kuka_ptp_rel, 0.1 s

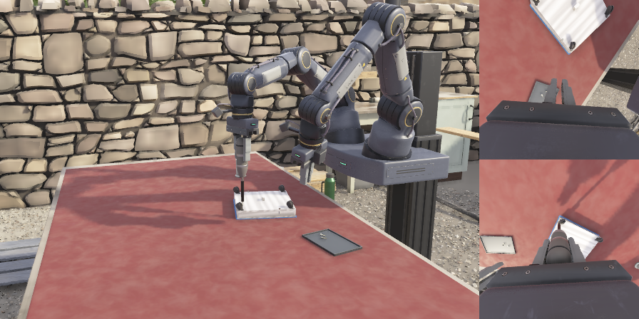R joints -37 75 -11 38 -6 79 18, 575 132 208, 1 1 -100, 30 -95 0, 36. L joints 12 30 -11 101 5 51 97, 431 287 160, -5 -33 -94, -85 -47 21, 9. Torso joints 546. Base. Camera 980 1454 531, -28 -93 -24, -96 29 -2

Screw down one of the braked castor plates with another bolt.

R: PTP_REL {A1 0.02, A2 0.01, A3 0.00, A4 0.05, A5 0.00, A6 -0.07, A7 -0.01}
R: GRIP(0.0)
L: PTP_REL {A1 -1.04, A2 1.51, A3 -2.73, A4 1.85, A5 -1.47, A6 -4.96, A7 3.50}
L: GRIP(9.7)
